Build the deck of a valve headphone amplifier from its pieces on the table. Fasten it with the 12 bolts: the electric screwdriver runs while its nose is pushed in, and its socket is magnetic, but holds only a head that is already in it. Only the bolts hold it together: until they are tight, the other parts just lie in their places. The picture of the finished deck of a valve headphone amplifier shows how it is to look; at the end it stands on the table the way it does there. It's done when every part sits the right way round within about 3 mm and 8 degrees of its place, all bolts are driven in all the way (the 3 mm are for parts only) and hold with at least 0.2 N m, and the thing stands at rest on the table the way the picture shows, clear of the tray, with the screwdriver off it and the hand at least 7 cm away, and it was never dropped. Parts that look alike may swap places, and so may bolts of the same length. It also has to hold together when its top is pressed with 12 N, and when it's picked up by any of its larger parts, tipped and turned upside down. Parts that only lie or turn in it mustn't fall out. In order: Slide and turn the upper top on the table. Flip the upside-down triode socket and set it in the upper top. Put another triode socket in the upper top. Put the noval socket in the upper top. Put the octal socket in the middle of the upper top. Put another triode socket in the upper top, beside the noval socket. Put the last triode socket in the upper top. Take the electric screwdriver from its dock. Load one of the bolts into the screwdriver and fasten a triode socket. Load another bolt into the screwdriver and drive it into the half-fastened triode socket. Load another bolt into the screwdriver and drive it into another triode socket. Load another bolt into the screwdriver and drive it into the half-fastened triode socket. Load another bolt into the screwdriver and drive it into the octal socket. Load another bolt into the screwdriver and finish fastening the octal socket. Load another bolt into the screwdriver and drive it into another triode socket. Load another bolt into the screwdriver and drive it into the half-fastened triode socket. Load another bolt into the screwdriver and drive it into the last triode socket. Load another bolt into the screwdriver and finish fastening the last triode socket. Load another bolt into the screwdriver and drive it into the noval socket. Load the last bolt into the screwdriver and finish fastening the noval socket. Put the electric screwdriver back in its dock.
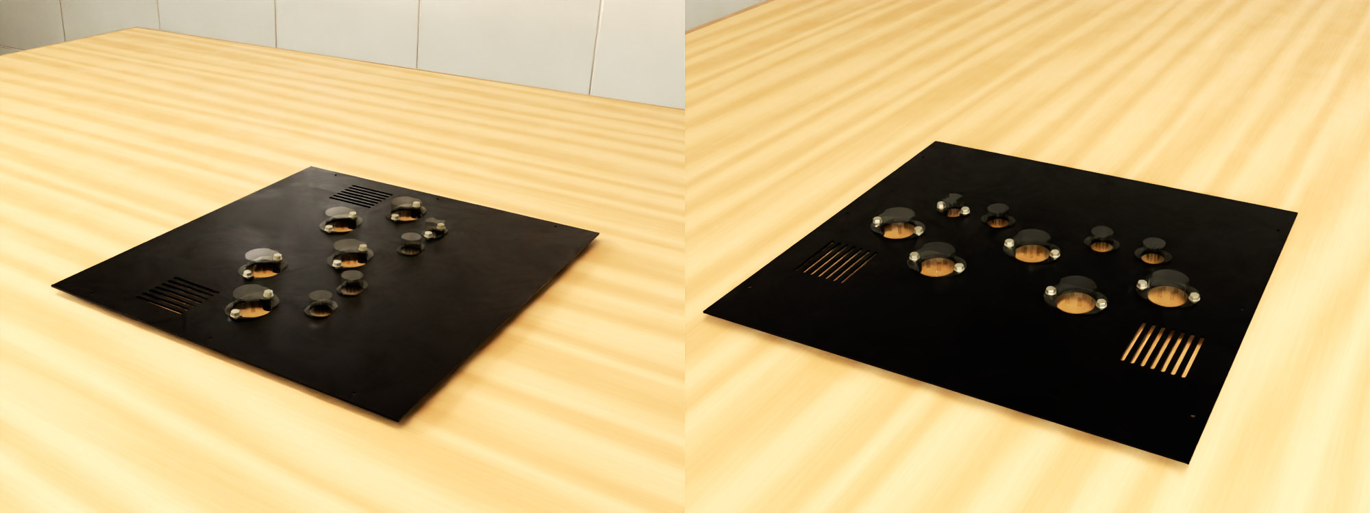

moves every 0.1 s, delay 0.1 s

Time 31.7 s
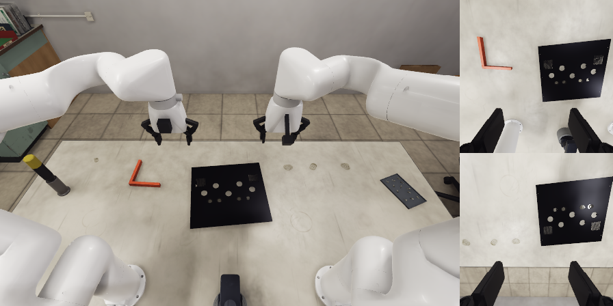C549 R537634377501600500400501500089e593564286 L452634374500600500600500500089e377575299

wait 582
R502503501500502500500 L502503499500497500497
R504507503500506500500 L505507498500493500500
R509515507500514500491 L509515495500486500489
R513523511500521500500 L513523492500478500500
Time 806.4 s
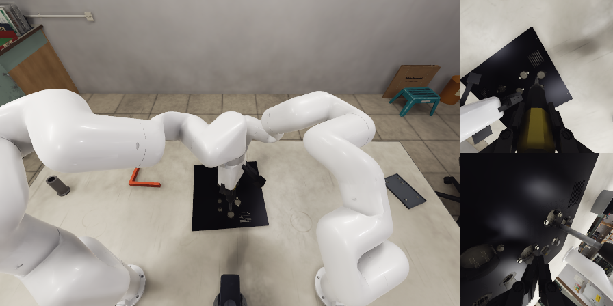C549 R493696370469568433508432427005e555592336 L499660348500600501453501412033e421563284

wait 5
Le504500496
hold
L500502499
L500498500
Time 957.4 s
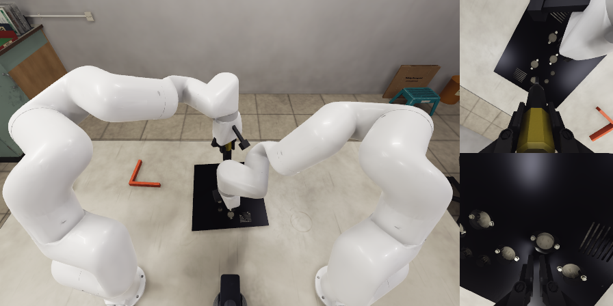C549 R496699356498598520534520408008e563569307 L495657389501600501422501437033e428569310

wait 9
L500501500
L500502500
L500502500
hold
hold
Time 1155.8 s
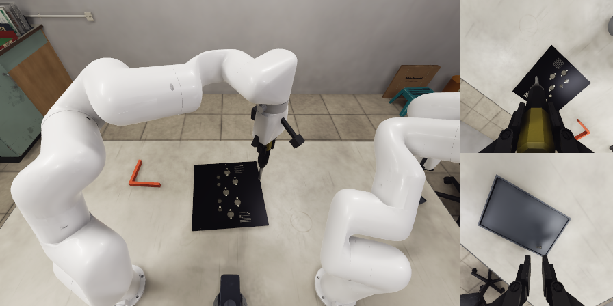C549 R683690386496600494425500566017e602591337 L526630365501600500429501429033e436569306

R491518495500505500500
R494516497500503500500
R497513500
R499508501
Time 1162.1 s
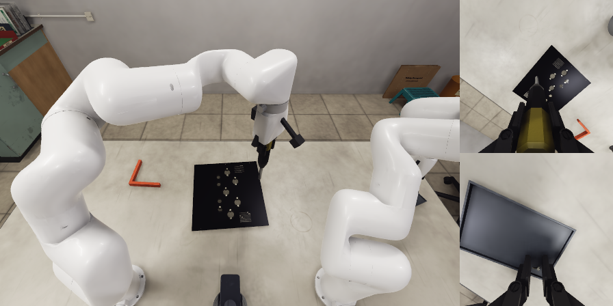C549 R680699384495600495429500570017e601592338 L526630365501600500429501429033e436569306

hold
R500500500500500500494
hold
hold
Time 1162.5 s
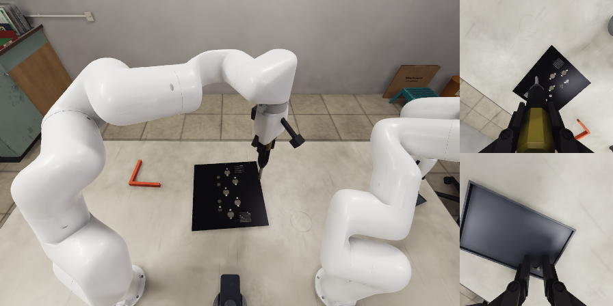C549 R680699384495600495429500570017e601592338 L526630365501600500429501429033e436569306

hold
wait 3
R500500500500500500497
hold
R500500500500500500496
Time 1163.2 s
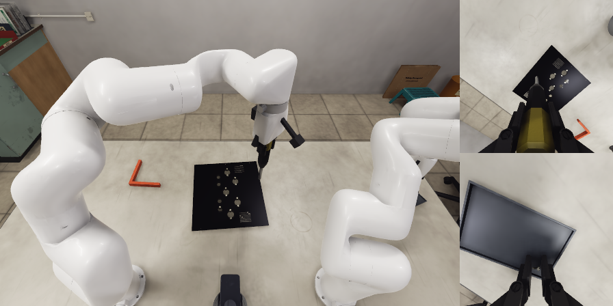C549 R680699384495600495429500570013e601592338 L526630365501600500429501429033e436569306

hold
R500500500500500500497
hold
hold
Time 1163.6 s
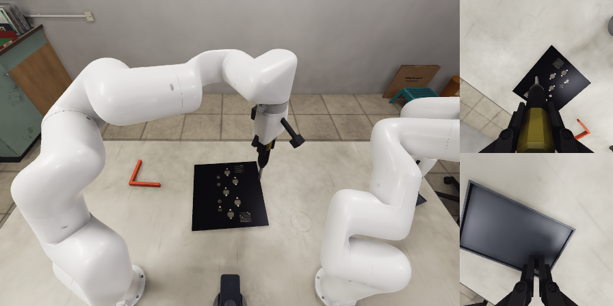C549 R680699385495600495429500570005e601592338 L526630365501600500429501429033e436569306

hold
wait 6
R500498499500496500500
R500495499500492501500
R500494501501486501505
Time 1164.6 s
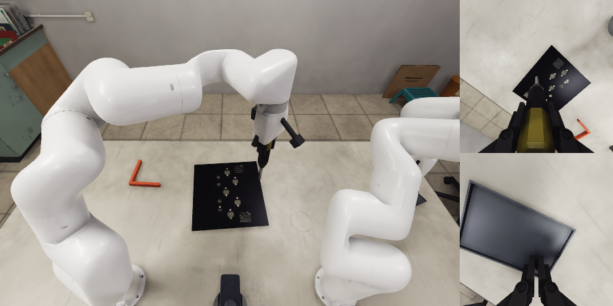C549 R680699384495600494428500569005e601592338 L526630365501600500429501429033e436569306

R500496502501482501500
R500500500500501500500
hold
hold
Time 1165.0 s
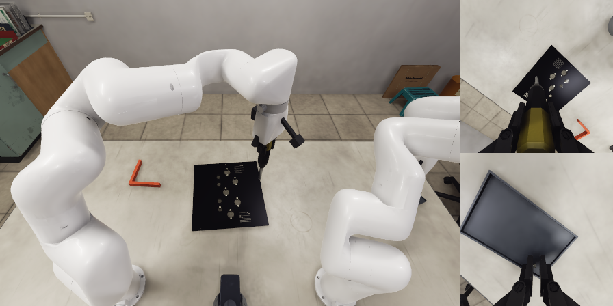C549 R680698384495600494419499558010e601591337 L526630365501600500429501429033e436569306

hold
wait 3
R500497500500500500505
R500490500
R500486501500496500500
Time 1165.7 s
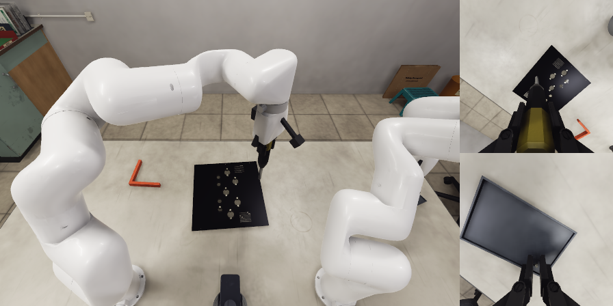C549 R680698384495600494422500563010e601591337 L526630365501600500429501429033e436569306

R500489502500488499500
R500494502499481499496
R500496501499476499500
R501494501499474500495
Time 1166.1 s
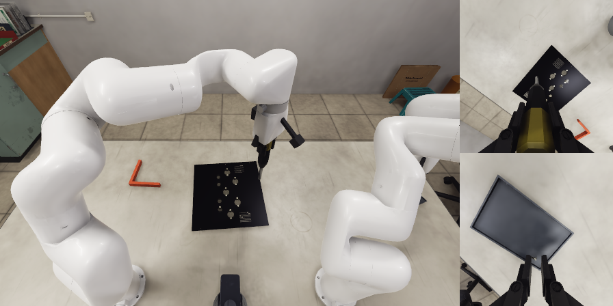C549 R680693385497600494414500551015e600589336 L526630365501600500429501429033e436569306

R500495501498472500500
R499495502498472500500
R500495502498472500500
R501495500498473500500
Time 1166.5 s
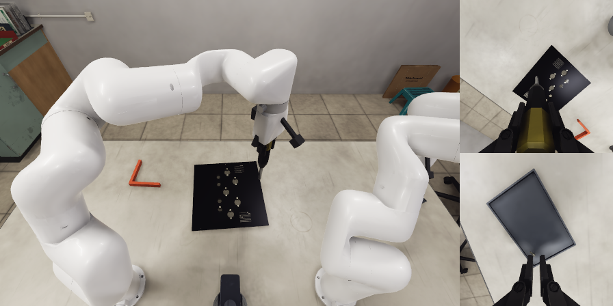C549 R680691385500600491401501514010e601588334 L526630365501600500429501429033e436569306

R500495501497473500500
R499495502497475500503
R499496502497479500503
R500497501498485500503
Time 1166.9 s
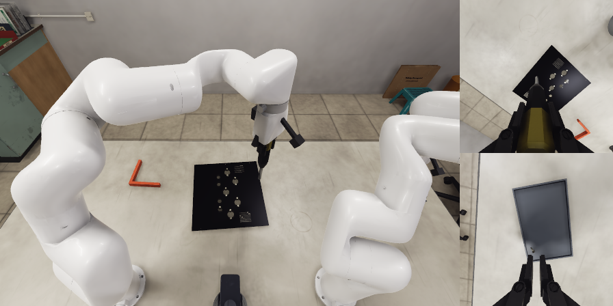C549 R680689386504599488403501476010e601586333 L526630365501600500429501429033e436569306

R499499501499493500497
R500500500500498500500
hold
hold
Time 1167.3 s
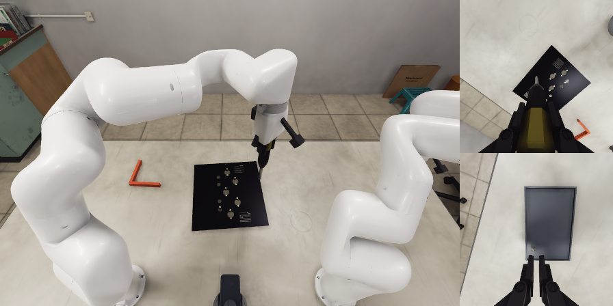C549 R680689386505599487407500463008e600586333 L526630365501600500429501429033e436569306

hold
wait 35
R501499500501504500500
R502497501501511500505
R503495501502519499500
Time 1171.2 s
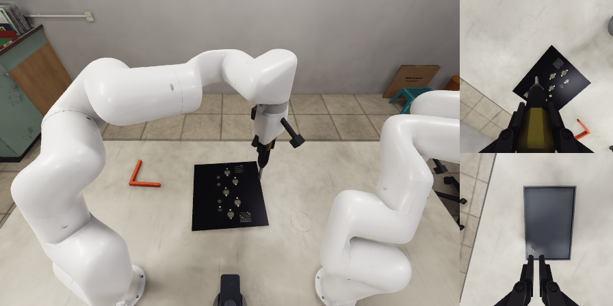C549 R680688386505599487406500467008e601586333 L526630365501600500429501429033e436569306

R503494501503527499503
R503494500503531499500
R504493500503533500500
R503493502503534500500
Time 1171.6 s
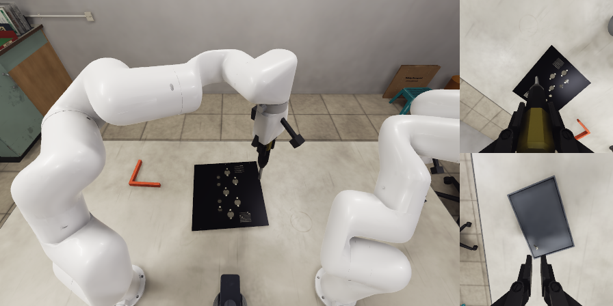C549 R682686386502599490400502505013e600586333 L526630365501600500429501429033e436569306

R506493501502535500503
R505496501502535500500
R504500501501534501505
R502504500501531501500
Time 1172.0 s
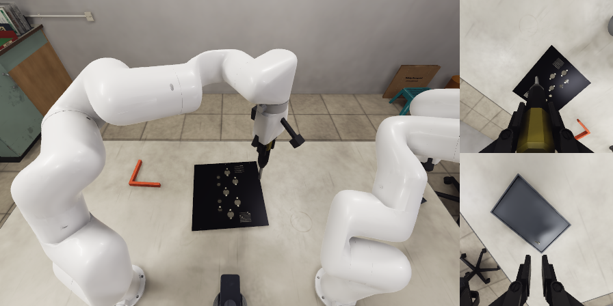C549 R684684387498600493414502552017e601588335 L526630365501600500429501429033e436569306

R501506500501527501500
R501508500501519500500
R500512500500509500500
R500512500500503500500
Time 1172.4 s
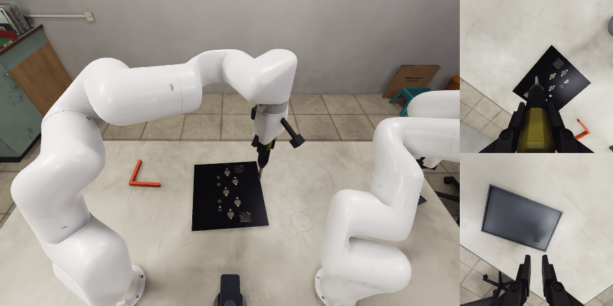C549 R684686387495600495436500577017e601590337 L526630365501600500429501429033e436569306

hold
hold
R499500500500500500500
hold
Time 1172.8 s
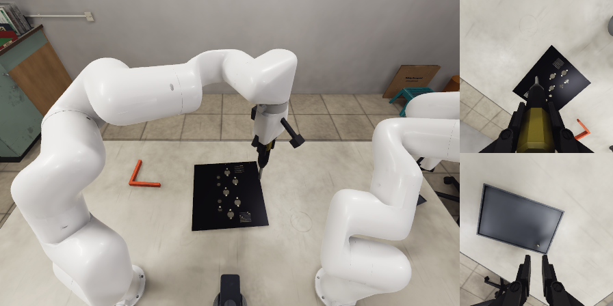C549 R684689387495600495437500578017e602591337 L526630365501600500429501429033e436569306

R500500500
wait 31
R499502499
R495509497
R491516495500499500500
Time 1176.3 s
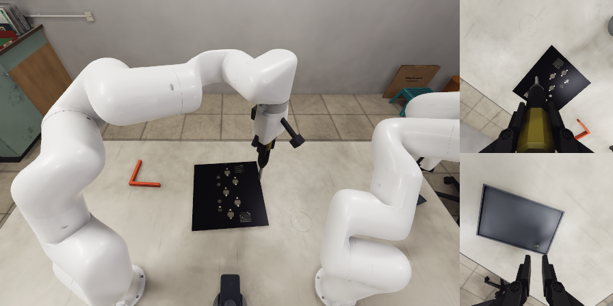C549 R684689386495600495437500578017e601591337 L526630365501600500429501429033e436569306

R489519494
R492516495500499500500
R496512497
R498509499
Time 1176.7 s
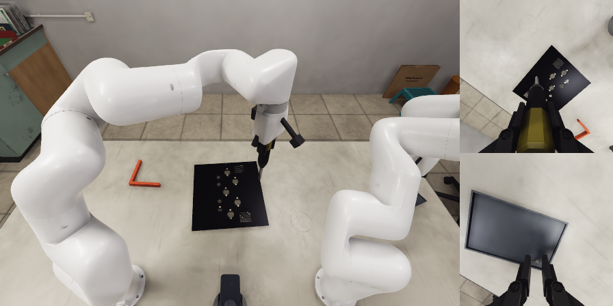C549 R681696384495600495436500577017e600591338 L526630365501600500429501429033e436569306

R499507499
R500505499
R500504500
R500503501
